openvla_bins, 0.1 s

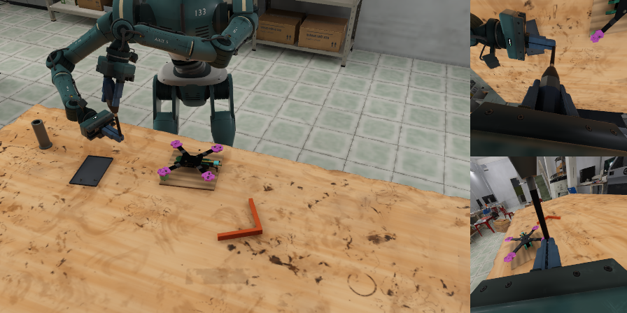R -380 -62 1281, 82 46 -33, -55 53 -64, 2. L -374 -169 1177, -25 93 28, 83 36 -42, 34. Base. Camera 905, 0 -77 -63

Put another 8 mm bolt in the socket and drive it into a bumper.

128 128 128 128 128 128 0 128 130 130 128 128 128 0 128 128 128
